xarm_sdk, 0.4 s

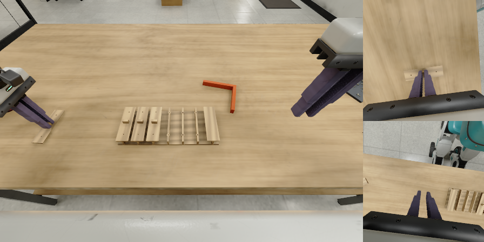R 347 -268 168, 0 0 -100, 0 100 0, 18. L 415 441 18, 0 0 -100, -100 6 0, 7. Base. Camera 142 0 415, 58 0 -82, 0 -100 0
right.set_servo_cartesian([347.0, -268.1, 168.0, 179.7, -0.1, 179.9])
right.set_gripper_position(121)
left.set_servo_cartesian([415.1, 440.6, 17.6, -179.7, 0.1, -93.6])
left.set_gripper_position(45)
base.move(0.0, 0.0, 0.0)

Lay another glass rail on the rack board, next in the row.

right.set_servo_cartesian([347.3, -268.3, 167.6, 179.7, -0.1, 179.9])
left.set_servo_cartesian([415.7, 440.5, 20.5, -179.6, 0.1, -93.6])
left.set_gripper_position(0)
base.move(-0.1, 0.0, 0.0)
